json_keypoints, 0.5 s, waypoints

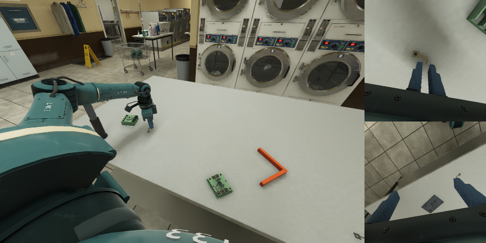R 369 -453 345, 0 0 -100, 0 100 0, 110. L 435 550 27, 5 -4 -100, 63 78 0, 13. Base. Head 39 38. Camera 96 55 500, 61 50 -61, 64 -77 0
{"right": {"points": [368.8, -453.3, 464.8, 368.9, -518.4, 344.9, 369.0, -388.4, 344.7]}, "left": {"points": [428.7, 554.3, 147.2, 445.0, 562.4, 27.4, 424.2, 536.7, 27.4]}, "base": [0.0, 0.0, 0.000], "head": [0.688, 0.662]}

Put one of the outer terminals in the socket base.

{"right": {"points": [368.7, -453.3, 464.8, 368.8, -518.4, 344.9, 368.9, -388.4, 344.8]}, "left": {"points": [428.5, 554.5, 131.4, 444.8, 562.7, 11.6, 424.0, 537.0, 11.6]}, "base": [-0.1, 0.2, 0.000]}
